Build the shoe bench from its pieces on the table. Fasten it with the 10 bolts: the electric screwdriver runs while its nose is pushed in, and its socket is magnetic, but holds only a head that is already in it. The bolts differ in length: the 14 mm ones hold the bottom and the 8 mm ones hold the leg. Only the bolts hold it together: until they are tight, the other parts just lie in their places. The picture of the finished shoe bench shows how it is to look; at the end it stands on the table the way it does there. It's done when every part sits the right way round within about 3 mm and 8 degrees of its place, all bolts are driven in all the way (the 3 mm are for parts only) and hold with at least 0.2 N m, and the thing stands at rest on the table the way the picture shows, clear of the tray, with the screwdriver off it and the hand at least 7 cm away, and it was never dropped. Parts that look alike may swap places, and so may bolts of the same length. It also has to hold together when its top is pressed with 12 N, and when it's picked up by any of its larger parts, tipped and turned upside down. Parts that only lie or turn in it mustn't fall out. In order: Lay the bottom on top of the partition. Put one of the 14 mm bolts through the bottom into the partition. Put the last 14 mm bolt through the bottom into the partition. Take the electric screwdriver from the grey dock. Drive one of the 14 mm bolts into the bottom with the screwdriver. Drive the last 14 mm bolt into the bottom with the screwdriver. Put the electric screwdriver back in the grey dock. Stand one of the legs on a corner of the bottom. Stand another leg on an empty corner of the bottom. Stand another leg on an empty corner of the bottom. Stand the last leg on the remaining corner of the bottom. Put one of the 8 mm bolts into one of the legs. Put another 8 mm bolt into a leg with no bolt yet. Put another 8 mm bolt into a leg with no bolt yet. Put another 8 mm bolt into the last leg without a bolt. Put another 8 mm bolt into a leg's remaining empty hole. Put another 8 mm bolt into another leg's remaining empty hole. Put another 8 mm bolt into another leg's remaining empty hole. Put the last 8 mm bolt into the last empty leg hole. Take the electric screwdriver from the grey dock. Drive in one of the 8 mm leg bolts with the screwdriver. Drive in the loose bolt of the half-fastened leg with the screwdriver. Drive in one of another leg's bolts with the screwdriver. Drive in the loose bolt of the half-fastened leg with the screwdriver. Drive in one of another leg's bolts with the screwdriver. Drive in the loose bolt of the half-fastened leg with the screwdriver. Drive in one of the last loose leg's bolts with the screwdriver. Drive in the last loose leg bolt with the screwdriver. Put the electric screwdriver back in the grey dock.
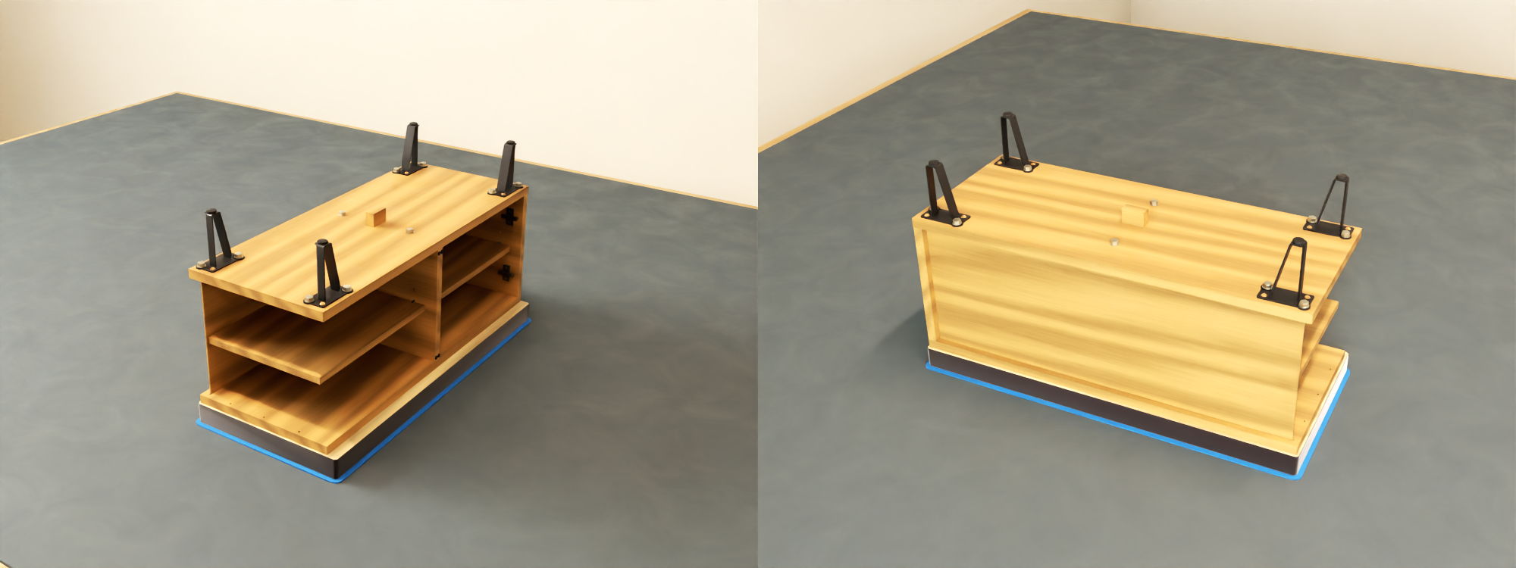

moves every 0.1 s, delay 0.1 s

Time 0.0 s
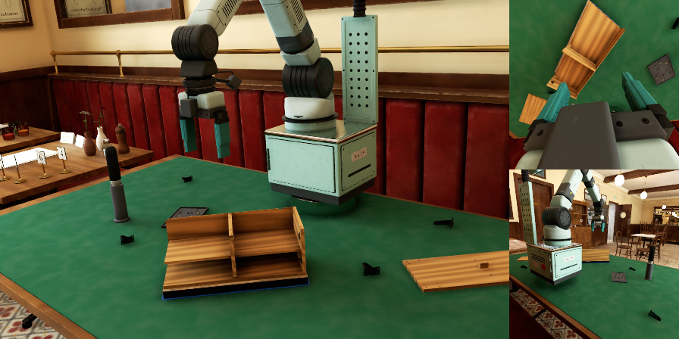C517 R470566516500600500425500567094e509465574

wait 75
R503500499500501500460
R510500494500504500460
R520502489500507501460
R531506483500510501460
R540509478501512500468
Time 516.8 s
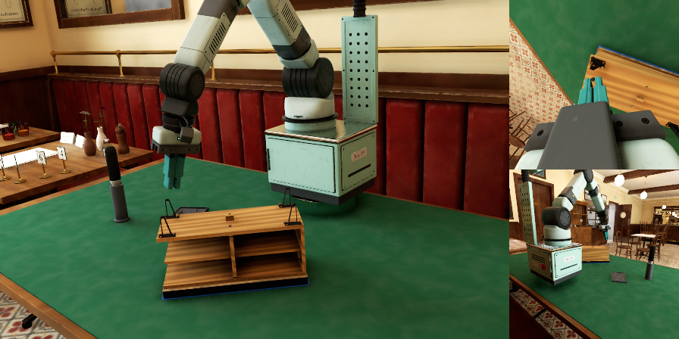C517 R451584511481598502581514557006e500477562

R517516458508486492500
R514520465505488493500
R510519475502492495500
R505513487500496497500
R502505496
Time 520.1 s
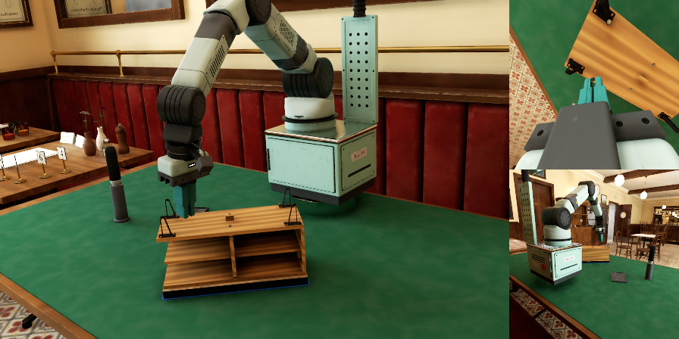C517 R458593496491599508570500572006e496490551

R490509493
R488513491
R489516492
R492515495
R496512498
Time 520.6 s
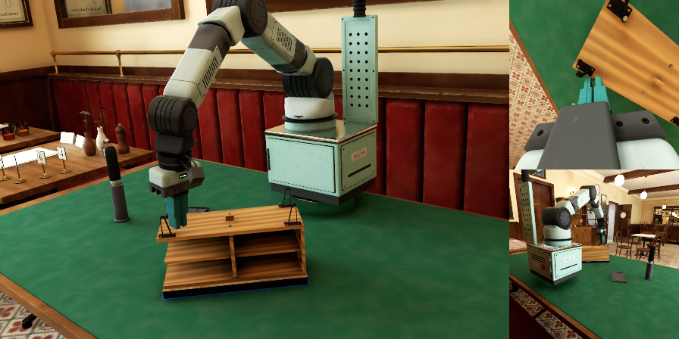C517 R453599492491599509570500572006e493499547

R498508499
R500504500
R501503500
hold
R501503500
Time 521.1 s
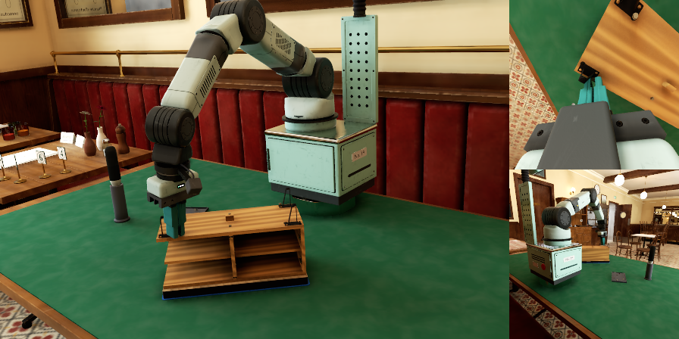C517 R452602492491599508570501572006e492500547

hold
R501504500
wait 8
R500503499
R499503498
R500503498
R501503499500499500500
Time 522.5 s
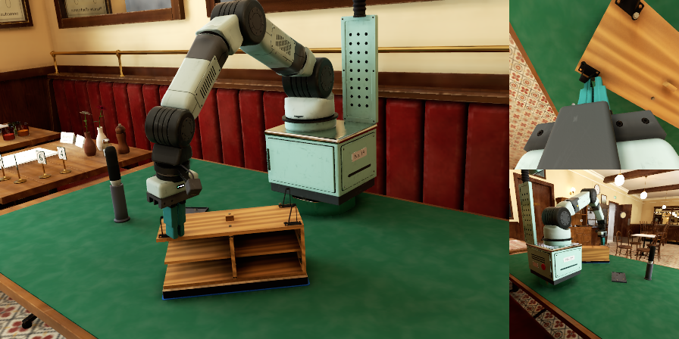C517 R452602491490599509570500572006e492500546

R502503500
R503503500
R503502501
hold
R502502502
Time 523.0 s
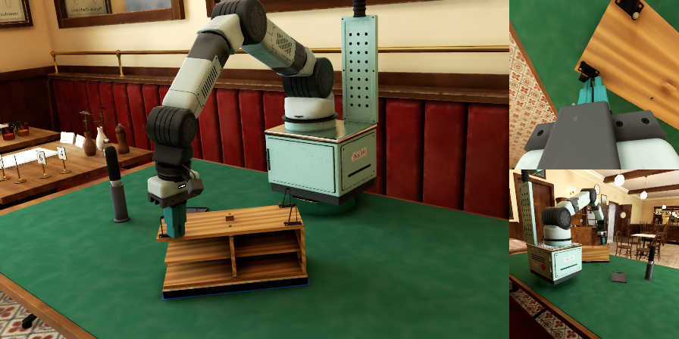C517 R453602491490599509569500572006e493500546

R500501502
R499500502
hold
R498500501
R497500501
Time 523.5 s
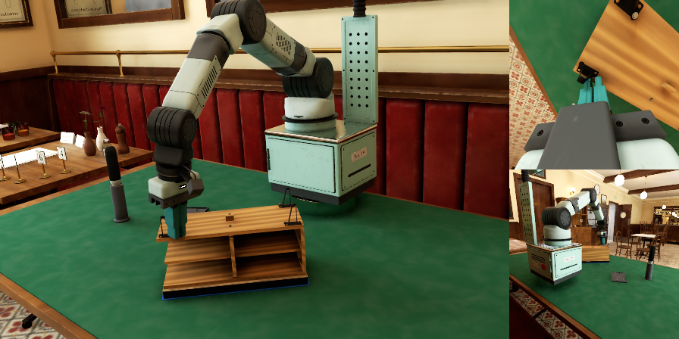C517 R453602492491599508569501572006e492500546

R497500500
hold
R498500499
R499500499
R500500500
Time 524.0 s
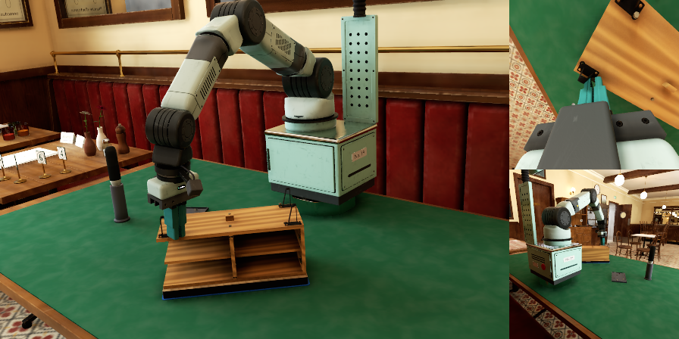C517 R453602491491599509569500572006e492501546

R500500501
hold
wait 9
R500501500
R500501500500500500516
hold
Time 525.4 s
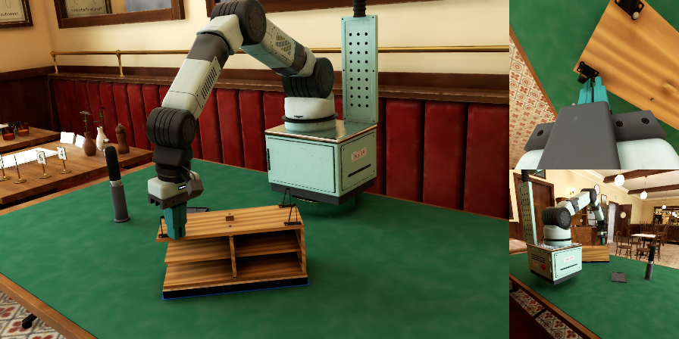C517 R453603492491599509569500572006e492500546

hold
hold
hold
hold
hold
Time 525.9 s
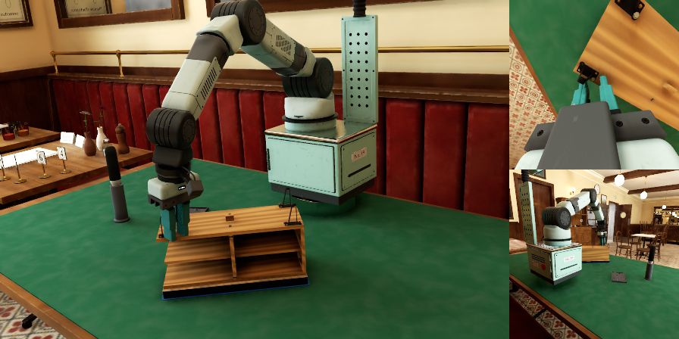C517 R453603492491599509569500572022e492500546

hold
hold
hold
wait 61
R501496500
R501487499
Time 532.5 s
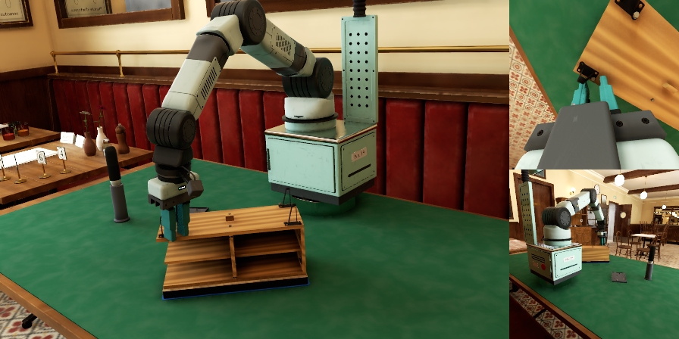C517 R453603492491599509569500572022e492500546

R501476499499501500506
R500464501497503501500
R496461509494508502500
R488466521489516504500
R482476533485521505500e503460538
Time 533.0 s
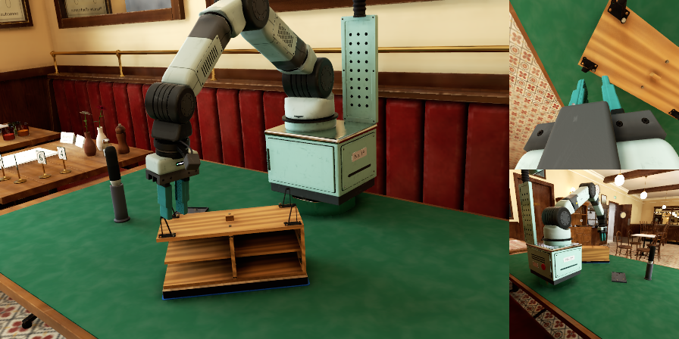C517 R452587494489599503575507566028e496486555

R478484541483524506500
R478493543483524505500
R476500547483526505500
R478506547484525505500
R480510546484525505500
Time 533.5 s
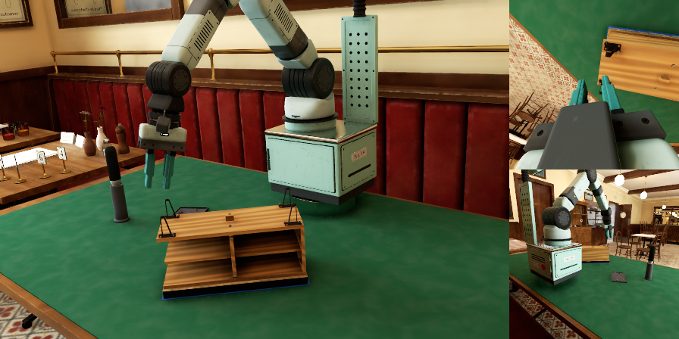C517 R439582516477595479594528521028e495472573

R483512546484524505500
R486515546485523505500
R488518547486523505500
R490521546486522504500
R493524548486522504500e471511528
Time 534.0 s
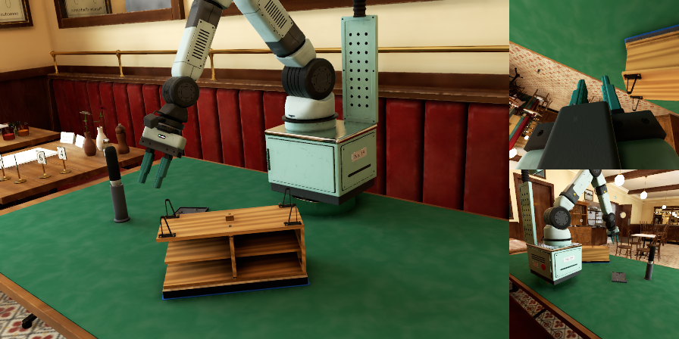C517 R430590540458585468590534471028e486471587

R497525545486521505500
R500527544486521505500
R502528545486520505500
R504528544487520505500
R507530542487520505500
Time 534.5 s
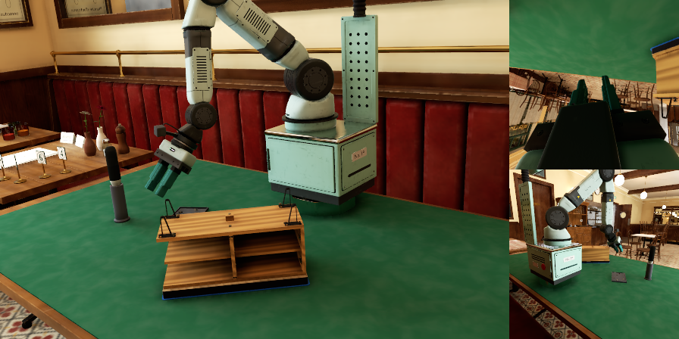C517 R428604564440573467569526432028e467483600

R510532540487519506500
R513533539487519506500e462560536
R515532538487519506500e466569553
R517530536487518506500e475573562
R517526531488516505500e487570562
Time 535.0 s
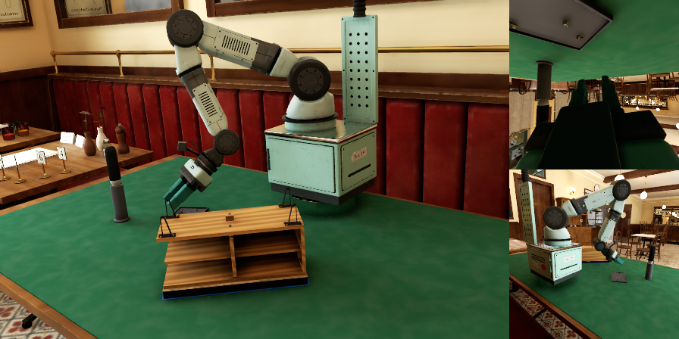C517 R434621585424560475538510408028e449516622

R513518522491512504500e498556551
R509512514494508503500e502540536
R505506506497503502500
hold
hold
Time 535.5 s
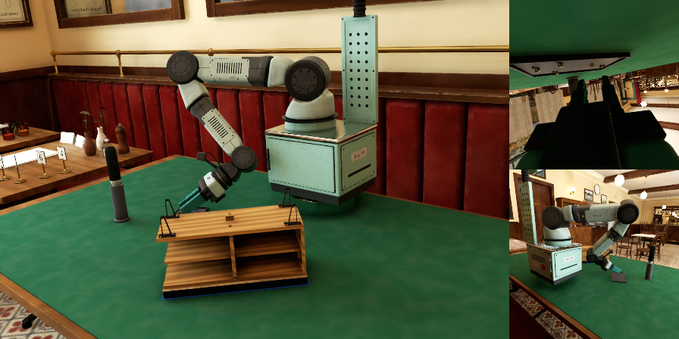C517 R439628594417553480523500403028e448533637

hold
hold
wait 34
R500500500500500500483
R500501500
R500503500
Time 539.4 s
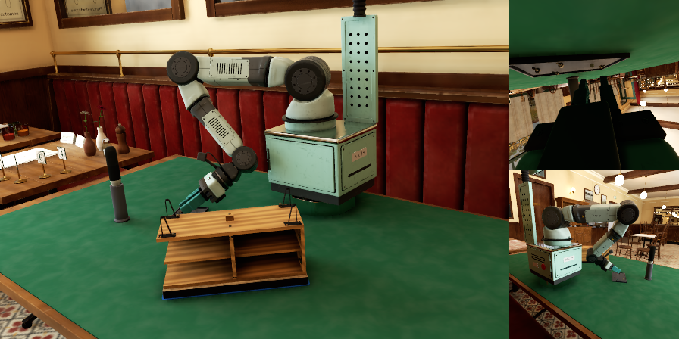C517 R438628594417553480523500403011e447533637

R501504500
R502504499
R501505499
R500505499
R500505500
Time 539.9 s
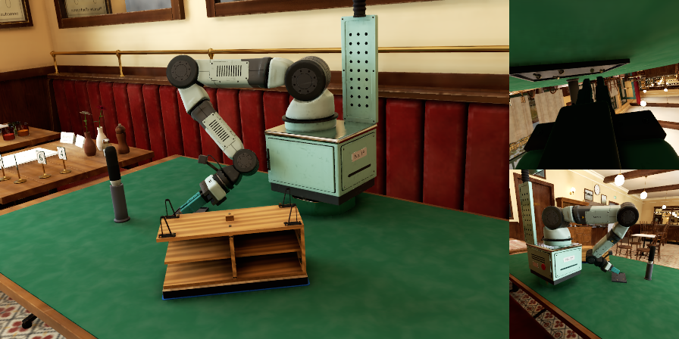C517 R439631594417553480523500403011e447536637

R501505500
R500505500
R500504499
hold
R500501500
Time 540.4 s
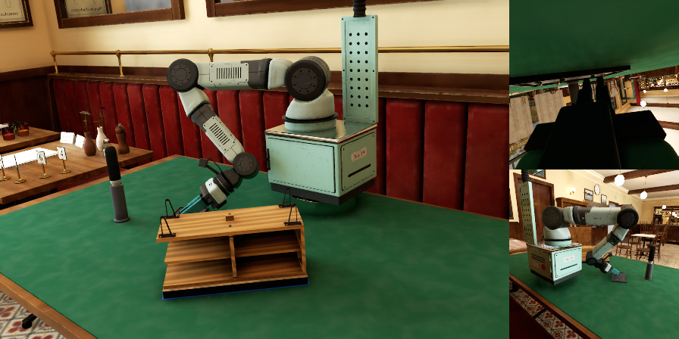C517 R439633593417553480523500403011e447539637

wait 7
R500501500
R500503500
R500503500
R499502500
R499502500
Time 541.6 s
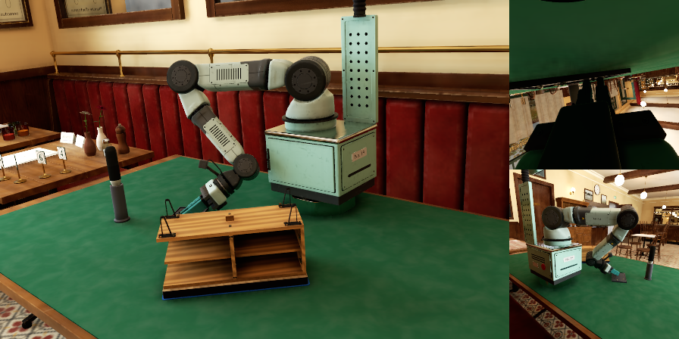C517 R439634593417553480523500403011e447540637

R500500500
hold
hold
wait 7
R500500500500500500497
hold
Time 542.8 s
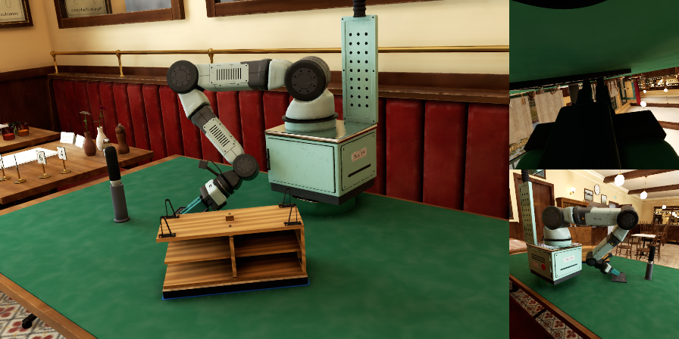C517 R439634593417553480523500403008e447540637

R500500500500500500497
hold
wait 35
R500497500
R499490499502499501500
R498484495507496501500
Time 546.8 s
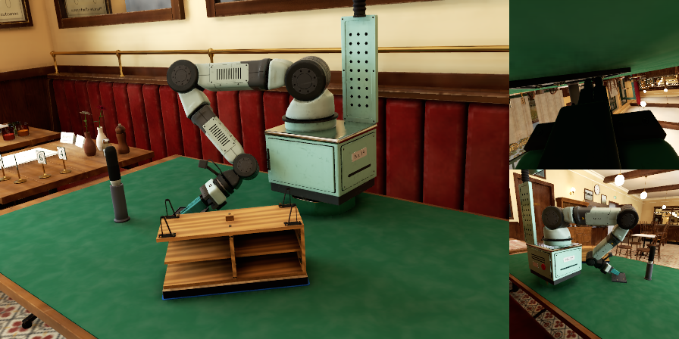C517 R439632593417553481523501403006e447538637

R496483488516491502500
R496484482523487503500
R496485478526484503500
R497485478527482502500
R498484478527482502500
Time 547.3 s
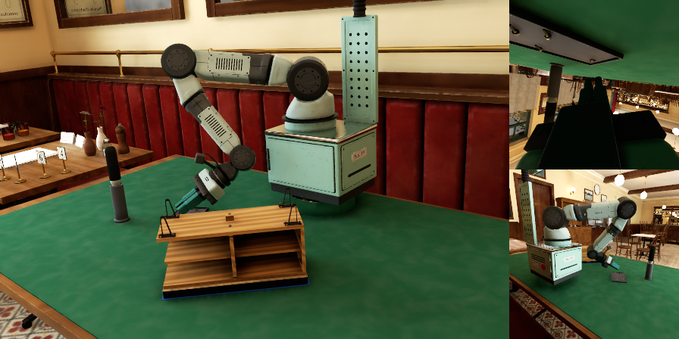C517 R437624584418555481544539419006e446523617

R499485478527481501500
R500486477526481501500
R501486477525480501500
R503485476525479500500
R503486477525479500500
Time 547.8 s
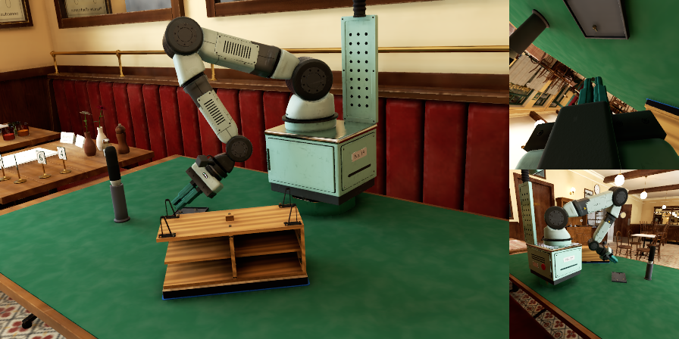C517 R438616572423561480564570467006e455505595

R503486478524479500500
R504486477524478500500
R505486477524477500500
R506487478523477500500
R506487479523477500500
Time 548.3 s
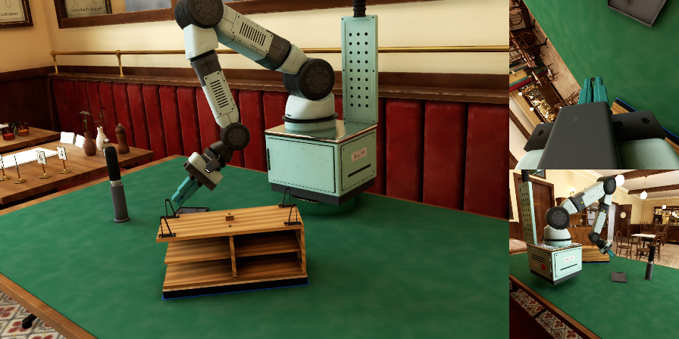C517 R442608559431569477561572532006e470489581

R506488479522476500500
R508488478521475500500
R509488478521475500500
R509488478520475501500
R509488478520474501500
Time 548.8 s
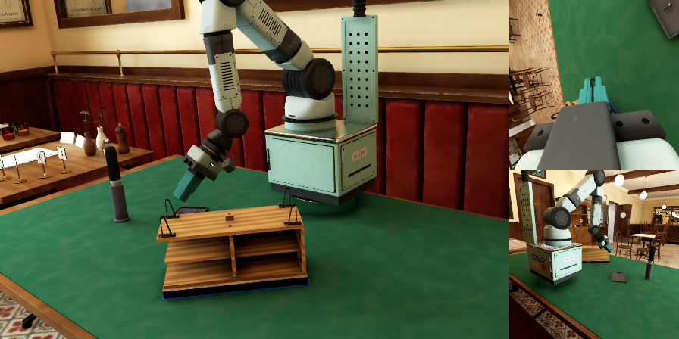C517 R446602549438575476537555575006e486478574

R511488478520473500500
R512489478519474500500
R512489478518473500500
R512489479517473500500
R512489479517472500500
